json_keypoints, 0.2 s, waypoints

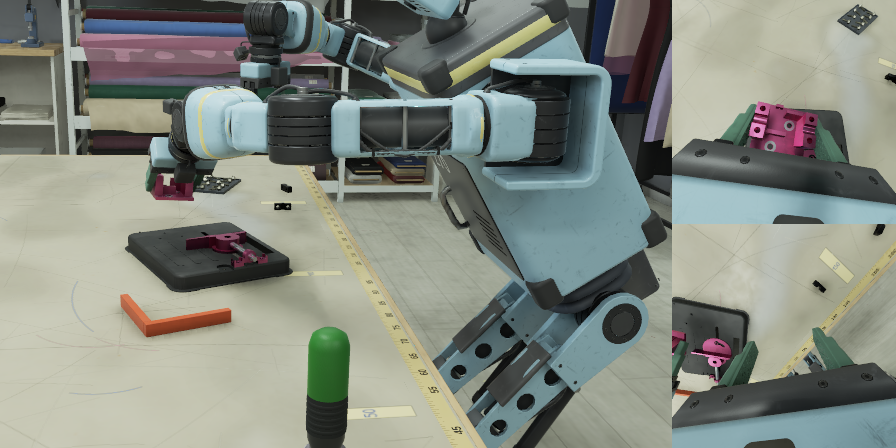R 408 -341 222, -1 0 -100, -67 -74 1, 77. L 600 -152 130, 24 -68 -69, -96 -25 -9, 70. Base. Camera 554 1347 488, -17 -95 -28, -99 17 4
{"right": {"points": [409.6, -340.3, 341.6, 440.9, -304.8, 221.2, 375.6, -376.4, 222.1]}, "left": {"points": [570.9, -69.9, 213.2, 556.5, -162.7, 126.0, 643.2, -140.4, 134.2]}, "base": [0.0, 0.0, 0.000]}

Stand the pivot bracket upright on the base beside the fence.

{"right": {"points": [409.3, -341.8, 340.6, 440.9, -306.8, 220.1, 375.4, -378.3, 221.2]}, "left": {"points": [588.9, -91.5, 179.7, 583.6, -184.4, 94.0, 658.5, -156.5, 96.4]}}
